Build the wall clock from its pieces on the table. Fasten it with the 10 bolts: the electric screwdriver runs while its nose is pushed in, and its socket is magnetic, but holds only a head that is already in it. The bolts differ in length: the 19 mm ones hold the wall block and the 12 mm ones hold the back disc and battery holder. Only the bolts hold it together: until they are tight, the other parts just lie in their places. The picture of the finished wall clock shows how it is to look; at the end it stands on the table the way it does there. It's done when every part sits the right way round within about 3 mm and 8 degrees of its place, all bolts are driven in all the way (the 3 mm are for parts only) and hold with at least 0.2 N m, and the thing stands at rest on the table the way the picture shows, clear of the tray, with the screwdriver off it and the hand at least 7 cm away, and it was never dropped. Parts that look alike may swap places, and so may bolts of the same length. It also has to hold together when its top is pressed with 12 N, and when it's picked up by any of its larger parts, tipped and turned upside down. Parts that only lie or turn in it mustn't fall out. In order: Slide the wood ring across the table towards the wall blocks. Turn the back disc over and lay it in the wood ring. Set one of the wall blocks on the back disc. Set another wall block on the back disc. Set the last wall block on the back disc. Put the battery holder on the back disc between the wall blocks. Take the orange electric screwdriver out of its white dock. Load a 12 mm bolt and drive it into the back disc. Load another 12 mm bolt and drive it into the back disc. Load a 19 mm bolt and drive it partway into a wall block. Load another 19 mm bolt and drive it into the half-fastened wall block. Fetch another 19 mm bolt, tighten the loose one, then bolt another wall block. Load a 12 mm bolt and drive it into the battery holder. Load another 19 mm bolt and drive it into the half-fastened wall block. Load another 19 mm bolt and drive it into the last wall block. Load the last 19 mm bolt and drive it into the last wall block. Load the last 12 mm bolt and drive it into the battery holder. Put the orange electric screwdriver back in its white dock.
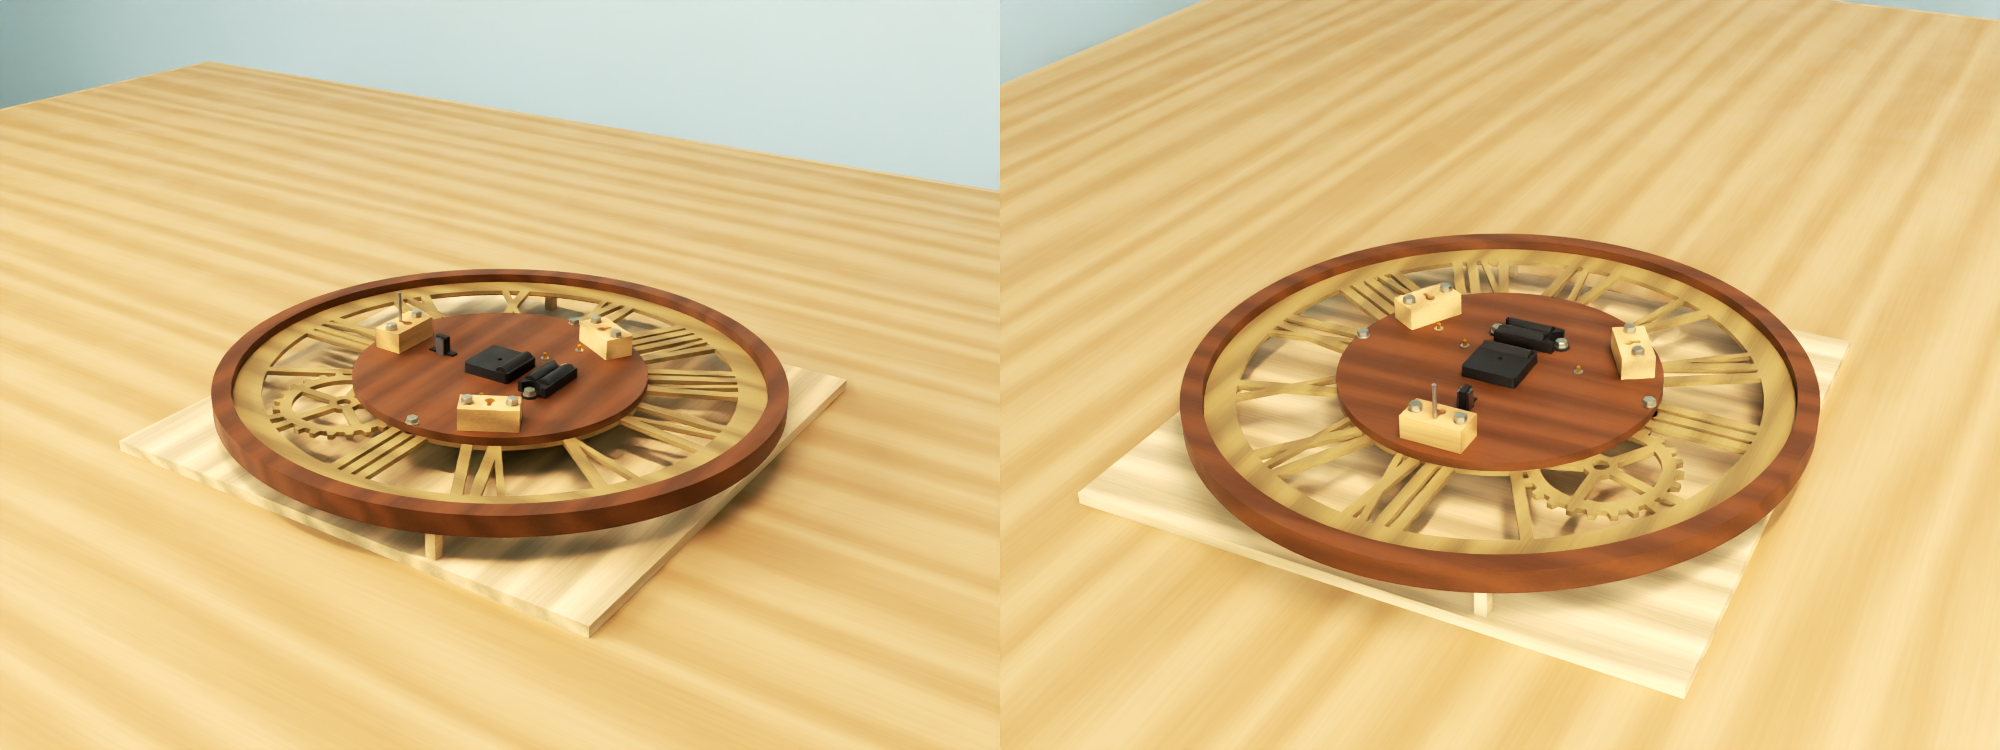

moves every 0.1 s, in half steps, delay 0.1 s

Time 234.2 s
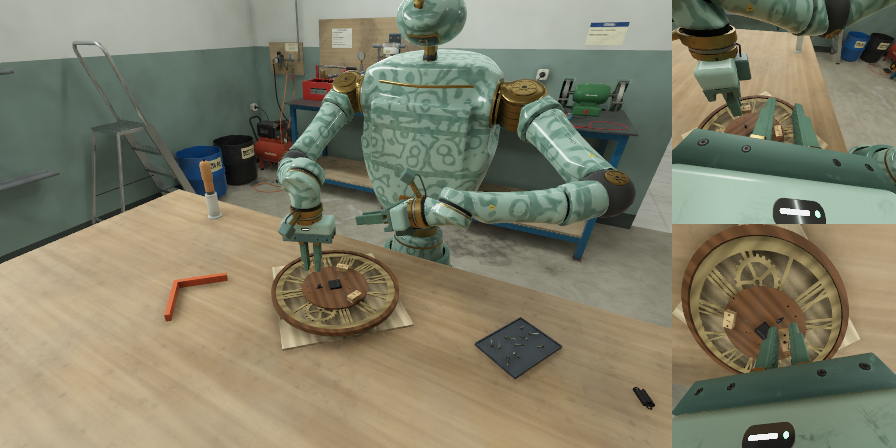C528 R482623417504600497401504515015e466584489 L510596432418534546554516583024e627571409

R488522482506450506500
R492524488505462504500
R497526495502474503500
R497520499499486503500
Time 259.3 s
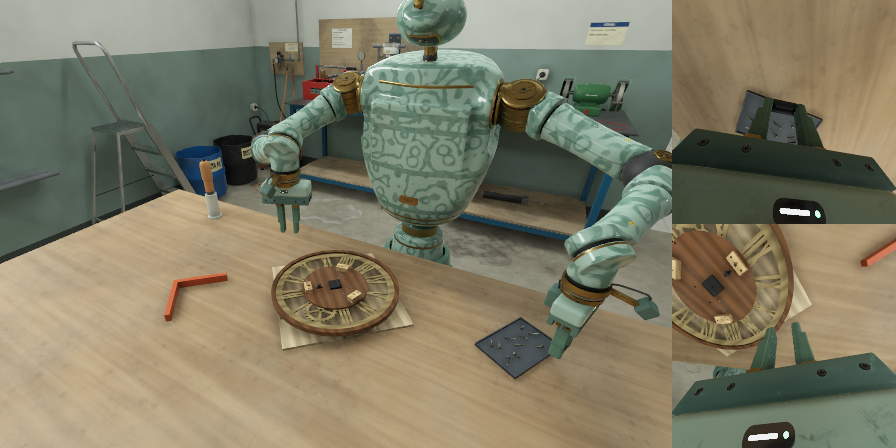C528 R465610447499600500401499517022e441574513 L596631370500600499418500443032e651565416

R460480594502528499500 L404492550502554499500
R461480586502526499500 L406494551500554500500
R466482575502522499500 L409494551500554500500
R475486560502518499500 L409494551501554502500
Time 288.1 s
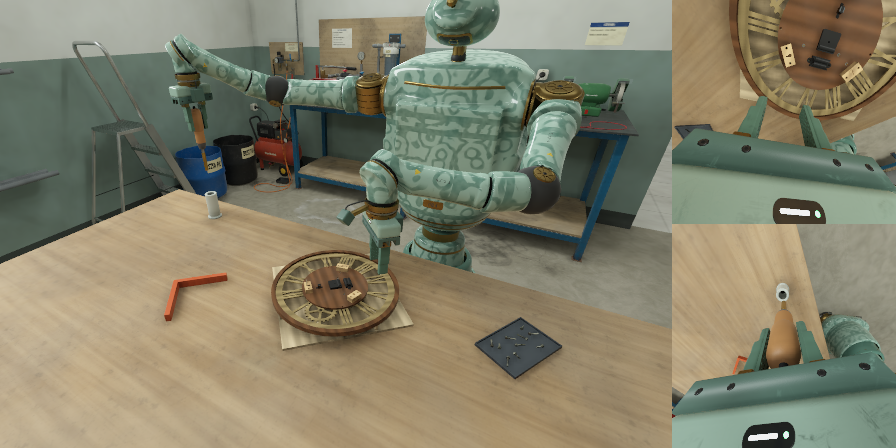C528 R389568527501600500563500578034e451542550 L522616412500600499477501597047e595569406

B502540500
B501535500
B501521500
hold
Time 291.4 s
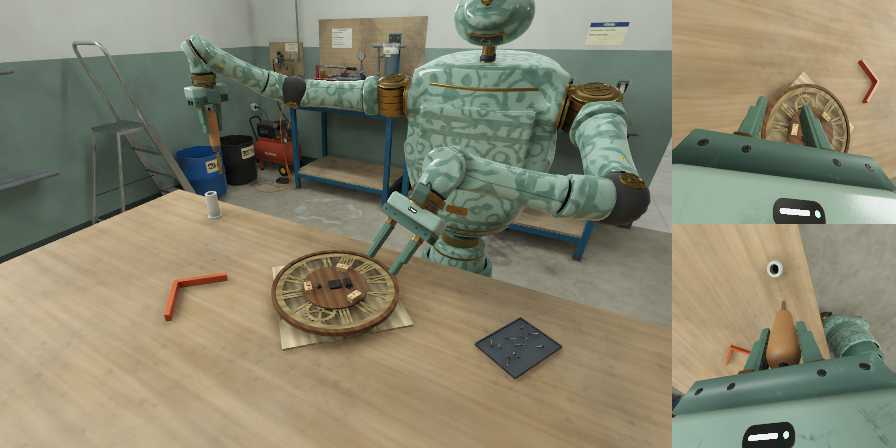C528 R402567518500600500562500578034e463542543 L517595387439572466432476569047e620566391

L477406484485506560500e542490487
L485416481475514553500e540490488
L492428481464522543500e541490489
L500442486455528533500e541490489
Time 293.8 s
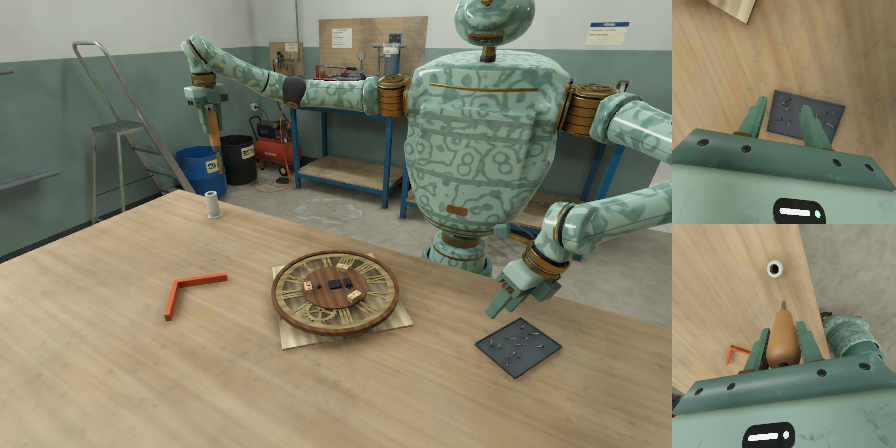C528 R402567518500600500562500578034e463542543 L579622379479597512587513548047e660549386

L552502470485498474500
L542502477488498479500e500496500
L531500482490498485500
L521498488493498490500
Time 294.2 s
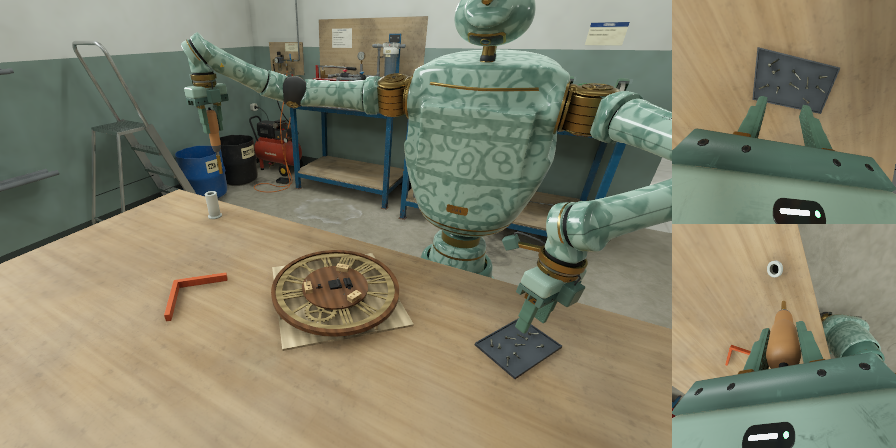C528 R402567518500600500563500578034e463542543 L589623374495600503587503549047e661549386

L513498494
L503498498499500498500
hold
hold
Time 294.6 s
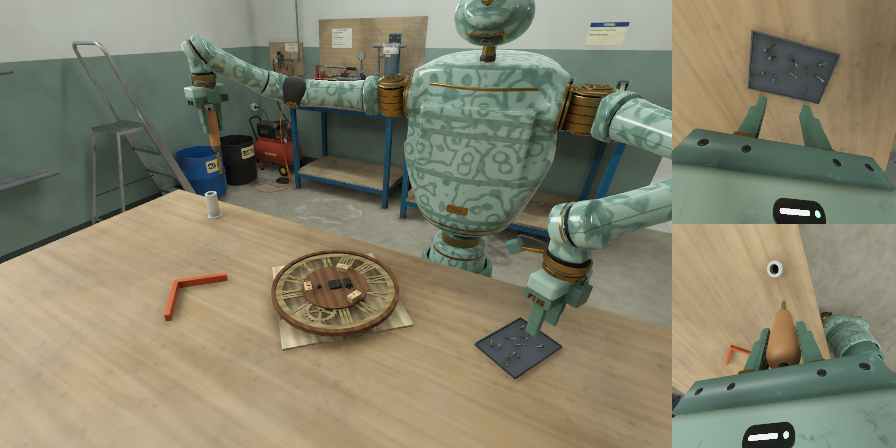C528 R402567518500600500562500578034e463542543 L591623372499600500587501550047e661548386

hold
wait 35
L500502500500500500465
L495510496500502500500
L490522492500506500500
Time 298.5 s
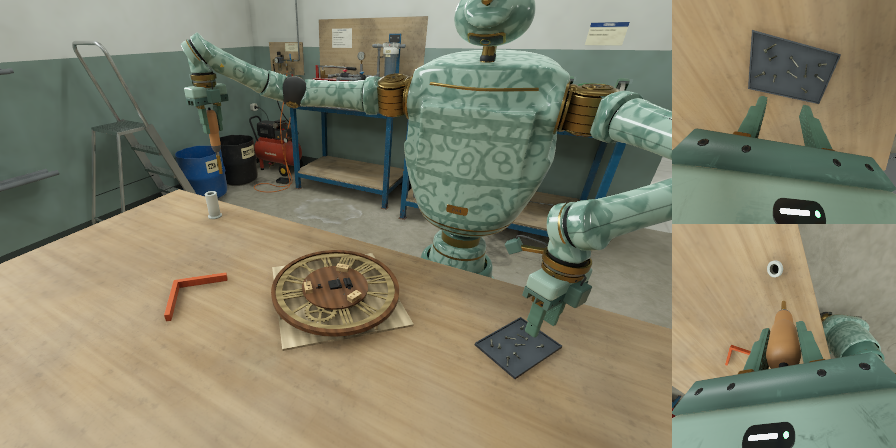C528 R402567518500600500562500578034e463542543 L591623372499600500587501550036e660548386

L485534488500508500500
L484542487497510499500
L487544487497510499500
L492536491498506501500
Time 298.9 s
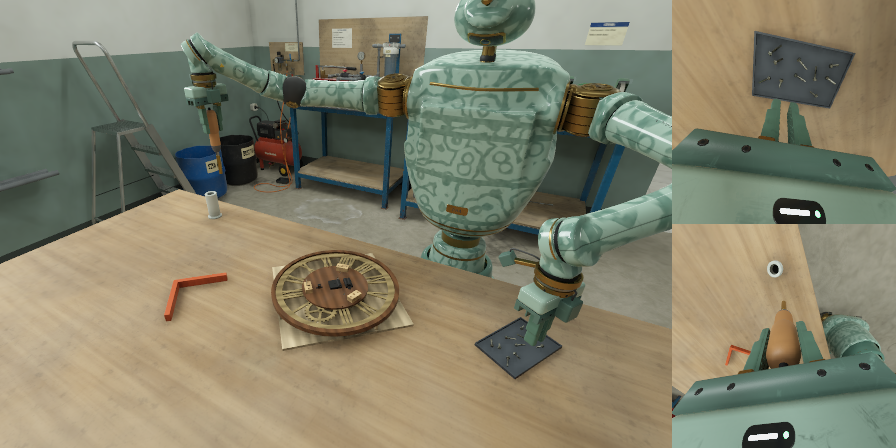C528 R402567518500600500562500578034e463542543 L588631369500600499590501544012e654553385

L497522495
L499510498500502500500
hold
L501500502
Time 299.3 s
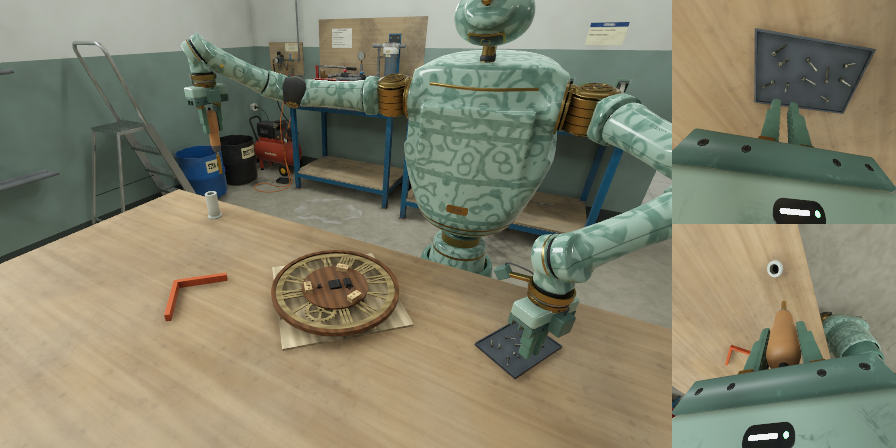C528 R402567518500600500562500578034e463542543 L587636368500600499591500542012e653554385

hold
hold
hold
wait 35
L501502502
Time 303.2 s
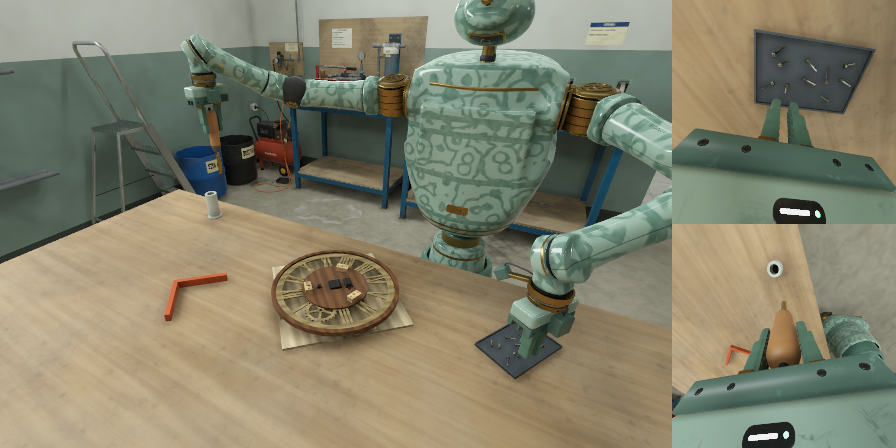C528 R402567518500600500562500578034e463542543 L587636368500600499591501542012e653554385

L501508504
L500514507
L498520511
L498522511501500502500
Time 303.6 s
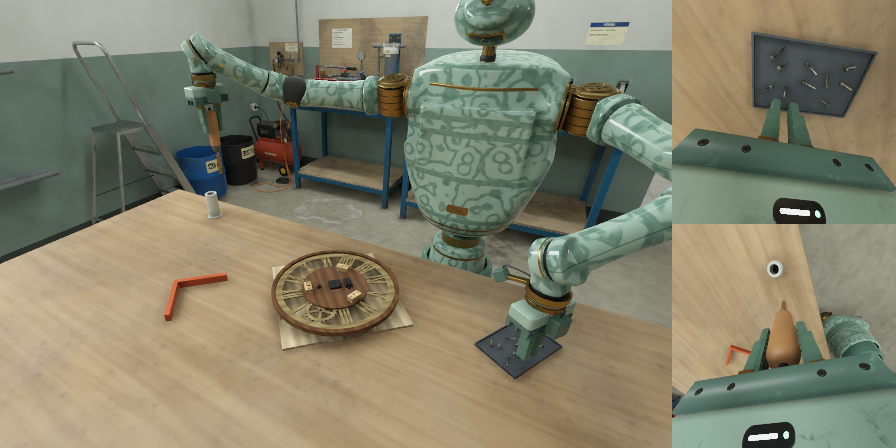C528 R402567518500600500562500578034e463542543 L587639370500600499591501542012e652556385

L499518506
L500512500
L501510502
L501506502
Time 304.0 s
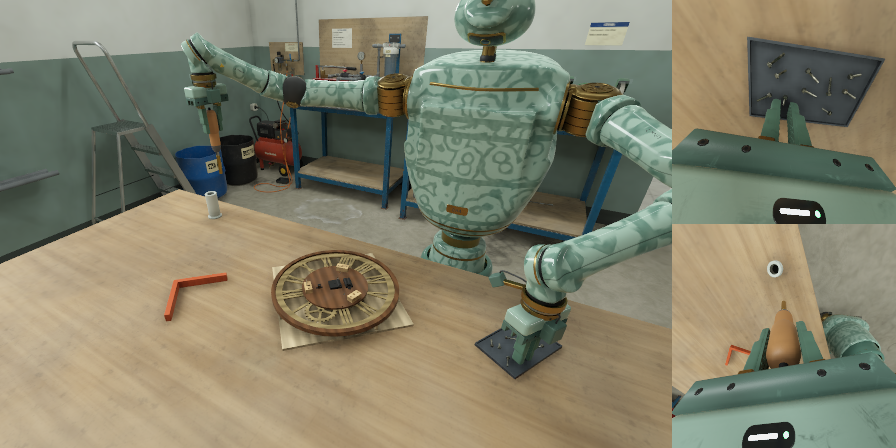C528 R402567518500600500562500578034e463542543 L586642370499600500591501542012e652558386

L503502501
hold
L502500499500500500489
hold
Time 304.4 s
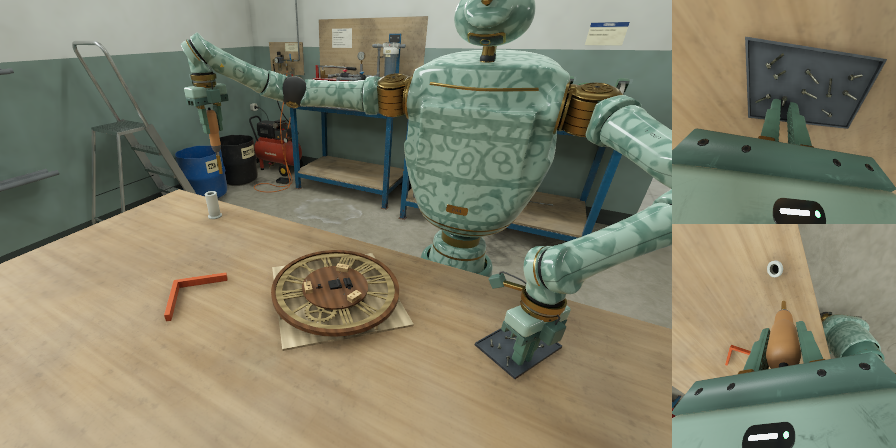C528 R402567518500600500562500578034e463542543 L587642370499600500591501542008e652558386

L500500500
hold
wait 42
R503496498 L501498502
R511498491 L500492500499498503500
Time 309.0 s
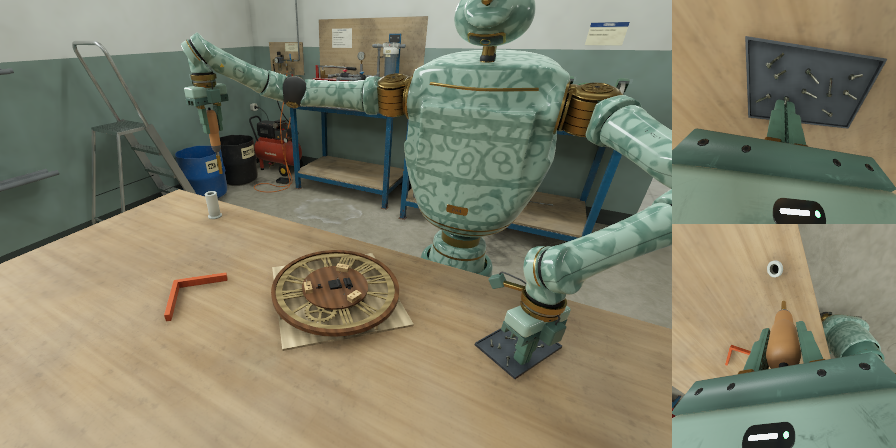C528 R402567518500600500563500578034e463542543 L586642370499600500591501542002e652558386

R523498480 L498484501500494507500
R538498467 L492478506503490515500
R554500454 L481474511507484524500
R571502441 L469474516512476535500
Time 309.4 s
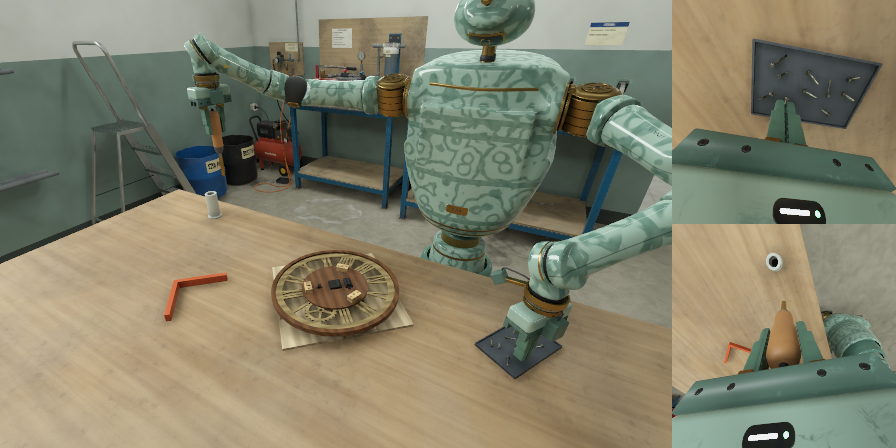C528 R408567512500600500562500578034e465542548 L585639371491600501588507547002e657558386

R580504432 L462474518513470542500
R582504431 L456476520517468547500
R580504432 L451476521519470547500
R580502432 L452476522524470547500
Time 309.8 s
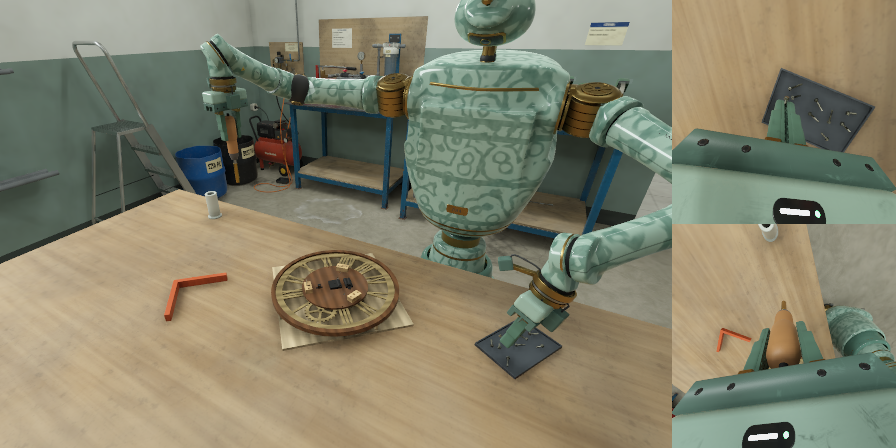C528 R424568498499600500562500578034e466541550 L576633375461592506570526566002e666564390

R579502431 L452474522527470547500
R579502431 L452472522529472548500
R579502431 L455470523531476547500
R578502429e488496460 L455470523533478545500
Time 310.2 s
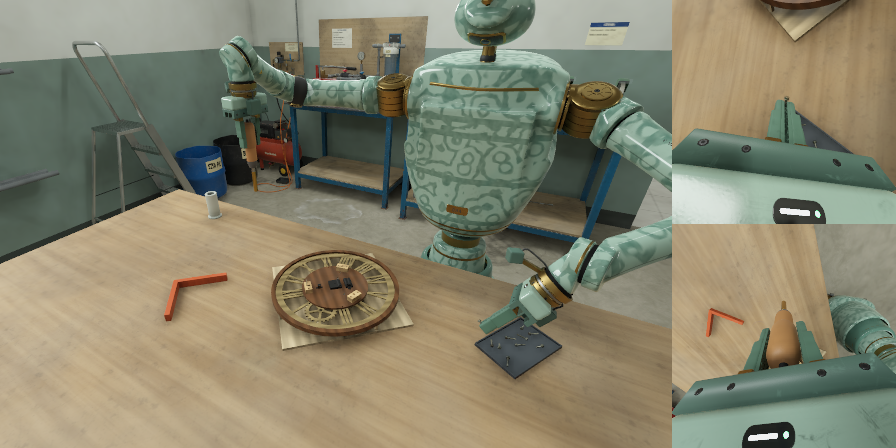C528 R439569485500600500563500578034e464543547 L568629379434575511548530583002e671570394

R578502429 L457472522536480546500
R579502431e489488452 L457472522537482545500
R579502431 L458472521536484543500
R578500429 L460476519534488540500
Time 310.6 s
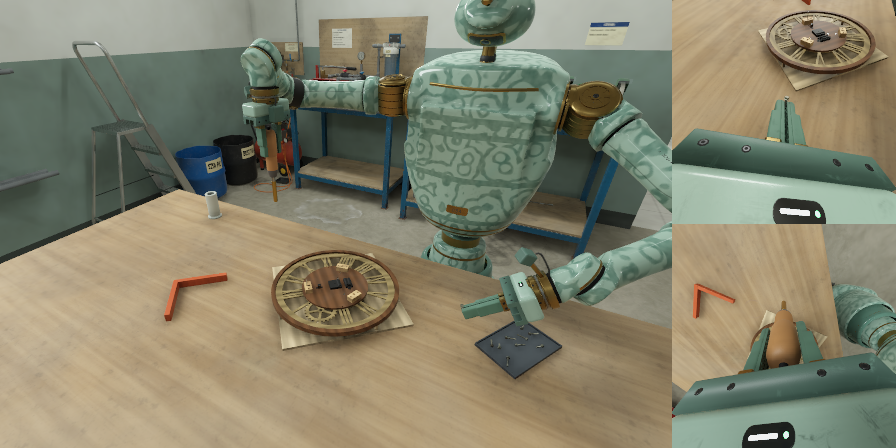C528 R456571470500600500563500578034e462542537 L558623383412546515526519595002e672581400

R577500427 L462484516529490533500
R577500427 L467490512521494524500
R579502431 L474494508514498517500
R580504432 L482498505
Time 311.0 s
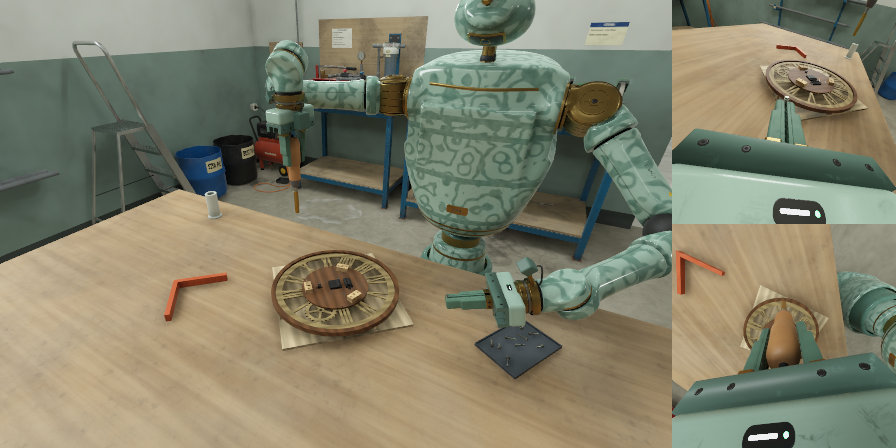C528 R474571452500600500562500578034e461540517 L550619387403519516517502599002e666595409

R579504431 L488500503
R577502432 L495500503500498500500
R577502432
R580502432 L503498501500500500500
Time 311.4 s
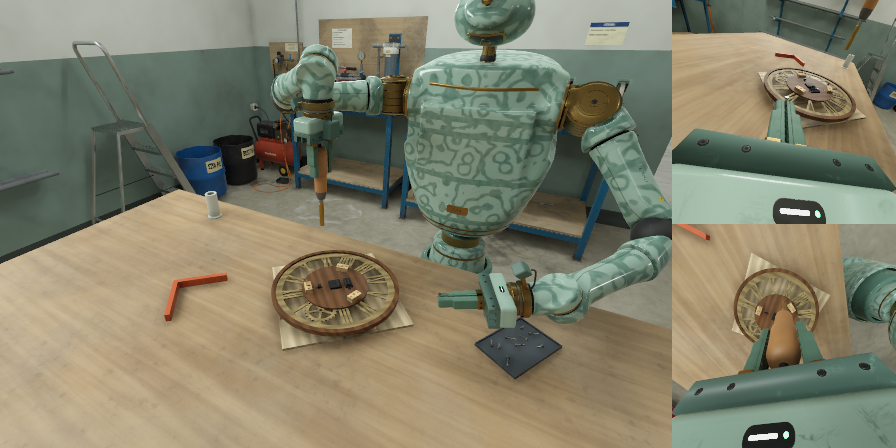C528 R491573437500600500563500578034e465538498 L547619387402516515516501599002e665596409

R580500432
R577498432
R577498432e547502416
R578502429
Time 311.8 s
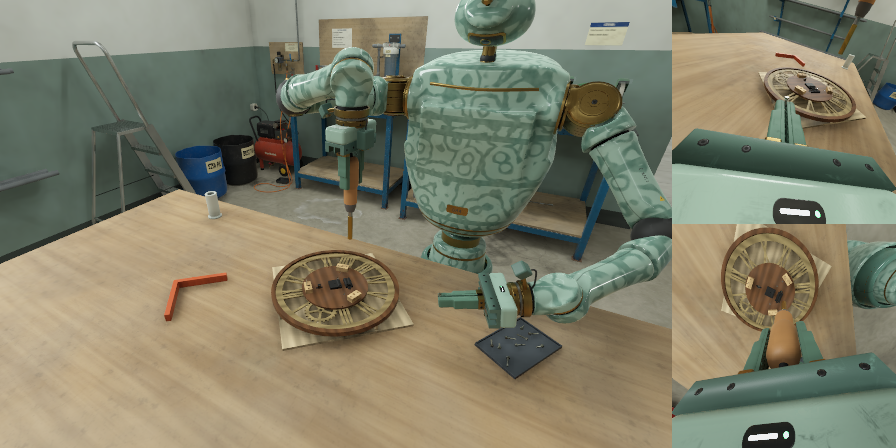C528 R506574424500600501562500578034e471537484 L548619387403516516516501599002e665596409

R578504429
R578500429
R579498431
R580498432
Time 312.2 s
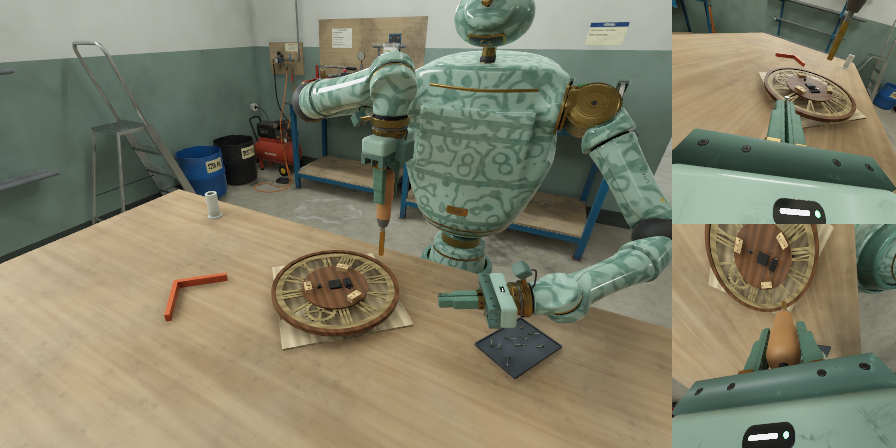C528 R523575409500600501562499578034e484537467 L548619387403516516516501599002e665596409

R578500433
R573502437497500499500e583510447
R566506444
R549510458
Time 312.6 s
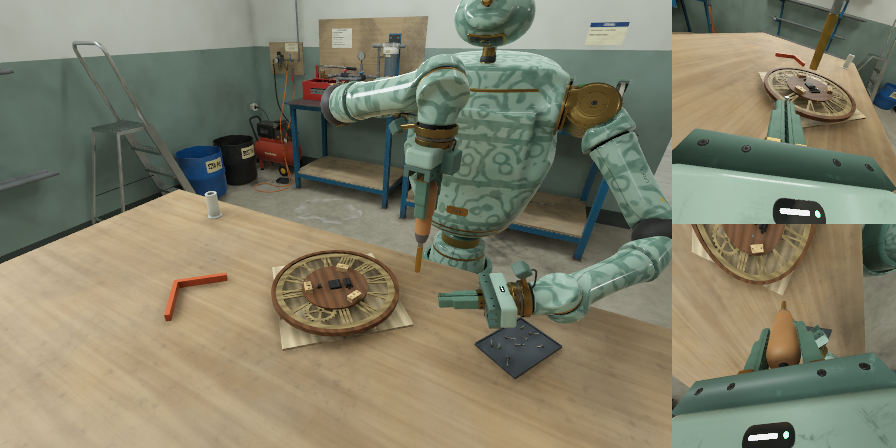C528 R541576393500600501562499578034e506537451 L548619387403516516516501599002e665596409

R533510473
R517508486
R506506494
hold
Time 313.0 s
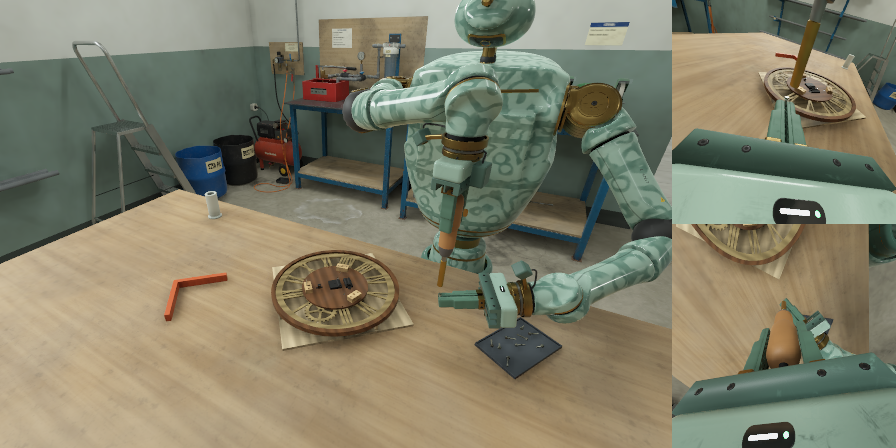C528 R547578388500600500562500578034e512538449 L548619387403516516516501599002e665596409

hold
R499498503
hold
hold
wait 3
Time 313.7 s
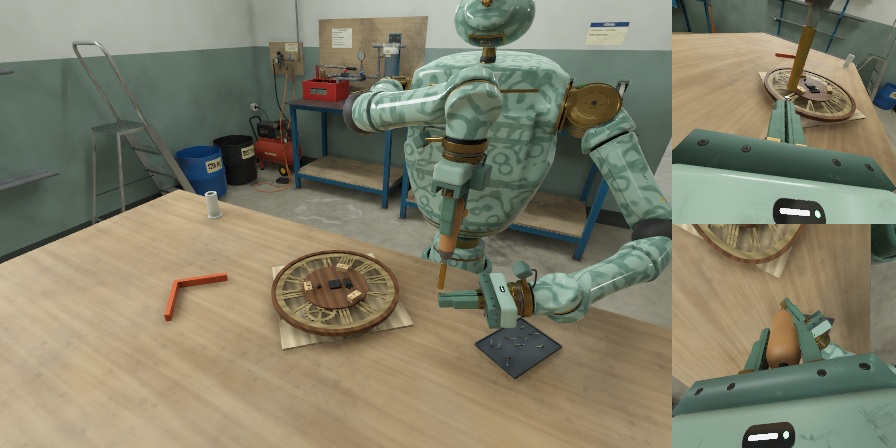C528 R547579388500600500562500578034e512539449 L548619387403516516516501599002e665596409

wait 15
R501500502
R502504499
R502508499
R500510500
R500508500
